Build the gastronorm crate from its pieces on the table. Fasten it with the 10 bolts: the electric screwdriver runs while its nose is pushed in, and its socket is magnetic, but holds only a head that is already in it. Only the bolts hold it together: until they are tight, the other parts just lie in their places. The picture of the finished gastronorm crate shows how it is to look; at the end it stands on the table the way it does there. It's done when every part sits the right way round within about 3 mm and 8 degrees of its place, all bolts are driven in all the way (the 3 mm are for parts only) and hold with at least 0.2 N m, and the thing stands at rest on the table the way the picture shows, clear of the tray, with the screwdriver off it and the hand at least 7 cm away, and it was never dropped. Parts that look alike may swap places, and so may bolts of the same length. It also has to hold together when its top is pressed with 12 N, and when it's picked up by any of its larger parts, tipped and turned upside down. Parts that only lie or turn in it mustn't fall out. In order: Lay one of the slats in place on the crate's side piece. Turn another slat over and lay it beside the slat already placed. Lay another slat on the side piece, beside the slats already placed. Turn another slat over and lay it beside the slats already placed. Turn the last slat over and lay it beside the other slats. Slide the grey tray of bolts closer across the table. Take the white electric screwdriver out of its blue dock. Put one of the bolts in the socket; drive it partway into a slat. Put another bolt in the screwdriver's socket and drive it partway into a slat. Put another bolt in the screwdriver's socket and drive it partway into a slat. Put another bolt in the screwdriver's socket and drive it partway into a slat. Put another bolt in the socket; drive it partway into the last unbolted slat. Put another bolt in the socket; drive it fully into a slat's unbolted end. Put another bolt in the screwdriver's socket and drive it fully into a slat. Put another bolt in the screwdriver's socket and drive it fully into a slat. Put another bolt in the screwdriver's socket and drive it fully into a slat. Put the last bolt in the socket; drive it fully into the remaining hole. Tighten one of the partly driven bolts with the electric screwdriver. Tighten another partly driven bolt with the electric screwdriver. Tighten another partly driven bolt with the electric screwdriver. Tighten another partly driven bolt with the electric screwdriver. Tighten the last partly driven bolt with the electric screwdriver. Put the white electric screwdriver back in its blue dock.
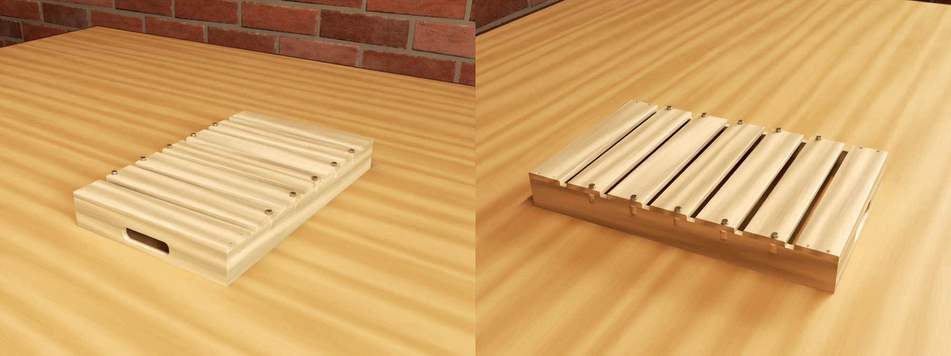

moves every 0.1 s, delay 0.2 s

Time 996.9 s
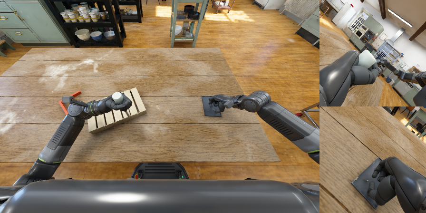C558 R577633330484598492475503597003t517534606i518560608m507543574r490540566l479539559e630580242 L474588301586505449450525417000t535437603i520463569m505465569r491469564l479470562e391611236 E500553

L507513477517500506500
L506511480515501506500
L505506486511501504500
L503499491507500503500
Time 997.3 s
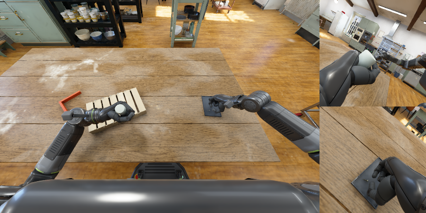C558 R577633330484598492475503597003t517534606i518560608m507543574r490540566l479539559e630580242 L477594291585524452447539425000t535437603i520463569m505465569r491469564l479470562e392612229 E500553

L502495494504500502500m500489491
L501494495502500501500
L501494497
Li500491487
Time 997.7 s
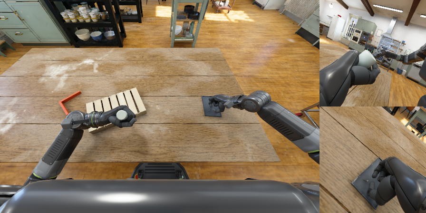C558 R577633330484598492475503597003t517534606i518560608m507543574r490540566l479539559e630580242 L478593288584529454446543428000t535437603i520463569m505465569r491469564l479470562e392611227 E500553

hold
Ll499489485
hold
hold
Li501491487
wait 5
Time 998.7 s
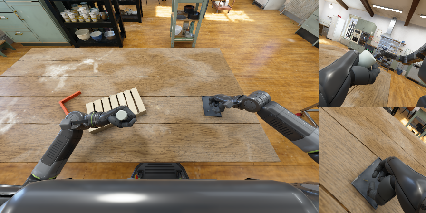C558 R577633330484598492475503597003t517534606i518560608m507543574r490540566l479539559e630580242 L478592288584529454446543428000t535437603i520463569m505465569r491469564l478470562e392611227 E500553

Lr498488489
hold
hold
L499499501501500501500
hold
hold
hold
hold
Lm500489490
hold
Lr499488490
Ll500489485
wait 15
Lm499488491
hold
Ll499489485
hold
hold
hold
hold
hold
hold
Lm500489490
Li501491486
hold
hold
hold
hold
hold
R498497500
R496494500500499498500
R490492499500497495500
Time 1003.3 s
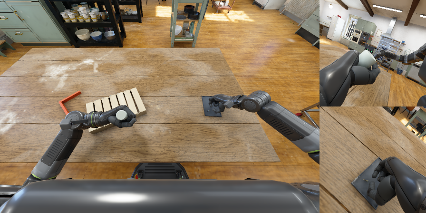C558 R577633330484598492475504597003t517534606i518560608m507543574r490540566l479539559e630580242 L478593288584529454446543428000t535437603i520463569m505465569r491469564l478470562e392611227 E500553

R482493498500496491500 Lr498488489
R472496496500494488500 Ll500489485
R465500495500492485500
R461502495499490483500
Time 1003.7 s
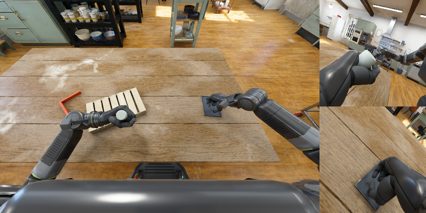C558 R571631329495600492470507595003t517534606i518560608m507543574r490540566l479539559e627584247 L478593288584529454446543428000t535437603i520463569m505465569r491469564l478470562e392611227 E500553

R459502495499489483500
R459502496500488484500 Li501491487
R458501497500487485500
R458500499501485487500
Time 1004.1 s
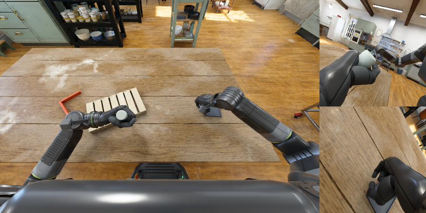C558 R556632327520598492458516589003t517534606i518560608m507543574r490540566l479539559e616594260 L478593288584529454446543428000t535437603i520463569m505465569r491469564l479470562e392611227 E500553

R458499500502484490500
R461498501504483493500 Lr499488490
R464496502505482495500
R469495503507482497500
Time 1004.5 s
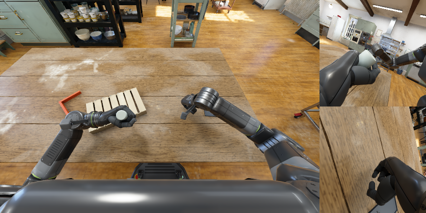C558 R538635326536593501442521579003t517534606i518560608m507543574r490540566l479539559e602604272 L477596286584529454446543428000t535437603i520463569m505465569r491469564l479470562e391615225 E500553

R473496505508482499500
R478496505509482501500
R482496506510482502500
R485496506510483502500 Ll499489485
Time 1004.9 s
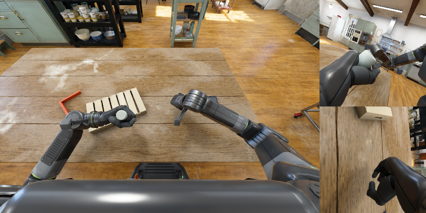C558 R526630331535591521424515563003t517534606i518560608m507543574r490540566l479539559e598600278 L477592289584529455446543428000t535437603i520463569m505465569r491469564l479470562e391610227 E500553

R487497506511483501500 Lm500488491
R489497506511484501500
R492497506511484501500
R495497507511484501500
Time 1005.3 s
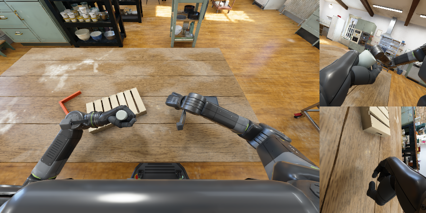C558 R520628335527587542411506545003t517534606i518560608m507543574r490540566l479539559e600599277 L477592289584529455446543428000t535437603i520463569m506465569r491469564l478470562e391610227 E500553

R497498507512483500500
R498499506512484499500
R499499505511484498500 Lr498488490
R501499505511484497500
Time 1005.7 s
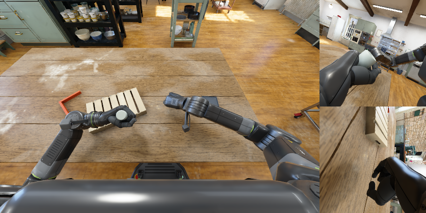C558 R517627338515578560403501523003t517534606i518560608m507543574r490540566l479539559e605596275 L477592289584529455446543428000t535437603i520463569m506465569r491469564l478470562e391610227 E500553

R504499505510484496500
R506500505509483495500
R508500505508483493500
R510501504507483492500
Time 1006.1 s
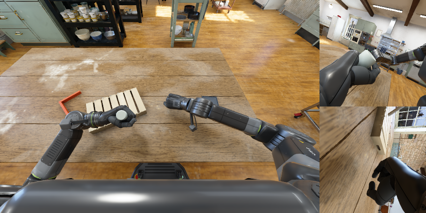C558 R518626340504568573400505501003t517534606i518560608m507543574r490540566l479539559e610591274 L477592289584529455446543428000t535437603i520463569m506465569r491469564l478470562e391610227 E500553

R512501502505484491500
R514501502503484490500
R515500501502484489500
R516500501501484488500
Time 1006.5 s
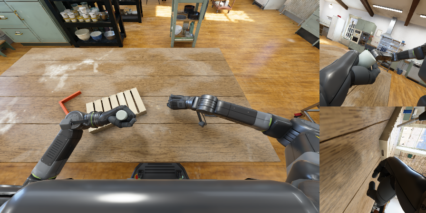C558 R522631339494562578404518479003t517534606i518560608m507543574r490540566l479539559e616585274 L477596286584529455446543428000t535437603i520463569m506465569r491469564l478470562e391615225 E500553

R516501500499484488500 Lm499489490
R516501498497484488500
R517501497496485488500
R518500497496485487500 Ll500489485
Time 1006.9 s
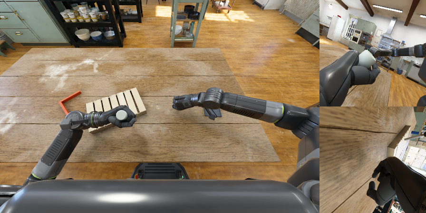C558 R528632339487564576415533458003t517534606i518560608m507543574r490540566l479539559e618574277 L477596286584529455446543428000t535437603i520463569m505465569r491469564l478470562e391615225 E500553

R518500497495485487500e500483507 Lr499488489
R517500496494486487500
R517500496493486487500
R516500496493486488500
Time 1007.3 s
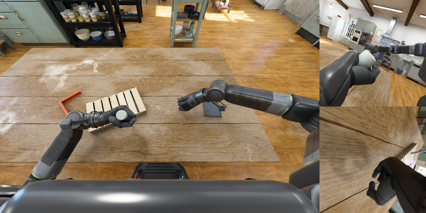C557 R538630341484571569433543440003t517534606i518560608m507543574r490540566l479539559e621564283 L479594290584529454446543428000t535437603i520463569m505465569r491469564l479470562e393612229 E500553

R516500497493486488500 Lm500489490
R516500496492486487500 Lr499488490
R517499497491487487500
R517499497491487488500
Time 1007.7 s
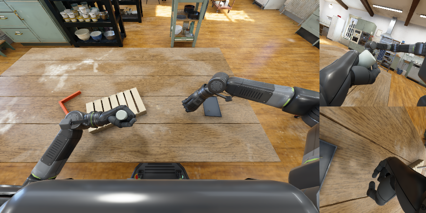C557 R545630339484580558455546424003t517534606i518560608m507543574r490540566l479539559e619561286 L479594290584529454446543428000t535437603i520463569m505465569r491469564l479470562e393612229 E500553

R516500497491487488500
R516500495490487488500 L500499499
R516499495489488488500
R517499495489488489500
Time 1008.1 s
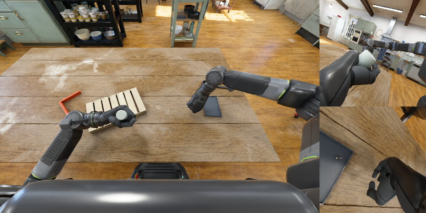C557 R552631337489589544478541411003t517534606i518560608m507543574r490540566l479539559e615559291 L479594290584529454446543428000t535437603i520463569m505465569r491469564l479470562e393612229 E500553

R517499496489488489500
R517499496489488489500e486494513 Ll499489485
R517499496489488489500 Lm500488491
R517499495488488489500
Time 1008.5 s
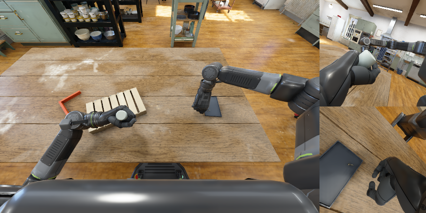C557 R559631334497596528499528404003t517534606i518560608m507543574r490540566l479539559e610558295 L479594290584529454446543428000t535437603i520463569m505465569r491469564l479470562e393612229 E500553

R516500495488488489500
R516500495488489489500
R516500495488490489500
R513502496489491491500 Lr498488490
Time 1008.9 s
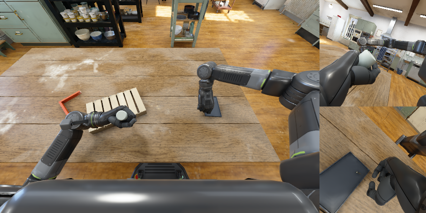C558 R564634328508599512519510402003t517534606i518560608m507543574r490540566l479539559e602560296 L477597286584529454446543428000t535437603i520463569m506465569r491469564l478470562e391615224 E500553

R509506496492493493500
R506508497495496496500
R503507498498498498500
R501504500
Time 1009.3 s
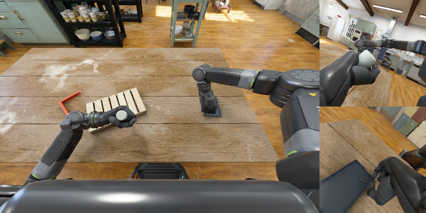C558 R569636326517599500529495405003t517534606i518560608m507543574r490540566l479539559e598562299 L477597286584529454446543428000t535437603i520463569m506465569r491469564l478470562e391615224 E500553

hold
hold
hold
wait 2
Lm499489490
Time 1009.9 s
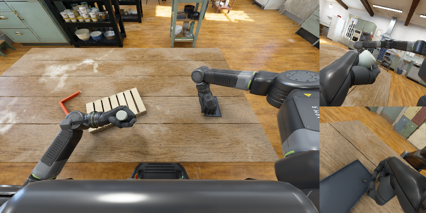C558 R569637327518598500530495405003t517534606i518560608m507543574r490540566l479539559e597562299 L477596286584529454446543428000t535437603i520463569m505465569r491469564l478470562e391615224 E500553

hold
R501500499 Li500491487
R502501499
R503503500 Lr499488489
R505506501 Ll500489485
R507508501 Li501491487m500489490
R507510501
